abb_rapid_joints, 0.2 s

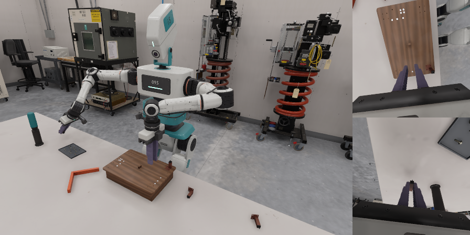R joints 91 77 -121 104 -137 77 -57, 414 -587 51, 15 -62 -77, 98 20 3, 12. L joints 101 44 -104 103 -84 82 -34, 460 200 148, 0 -1 -100, -100 3 0, 23. Torso joints 343. Base. Camera 1057 635 687, -81 -43 -40, -49 87 4
T_ROB_R: MoveAbsJ [90.8,76.6,-120.8,104.3,-137.1,77.4,-56.8], vmax, fine, tool0;
T_ROB_R: g_MoveTo 12.2;
T_ROB_L: MoveAbsJ [100.6,43.8,-103.9,102.7,-83.9,81.9,-34.1], vmax, fine, tool0;
T_ROB_L: g_MoveTo 23.2;
Set_torso [342.9];
Set_base [0.0,0.0,0.0];

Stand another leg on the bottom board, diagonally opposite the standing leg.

T_ROB_R: MoveAbsJ [93.3,77.1,-116.3,107.6,-128.0,78.7,-58.7], vmax, fine, tool0;
T_ROB_R: g_MoveTo 0.0;
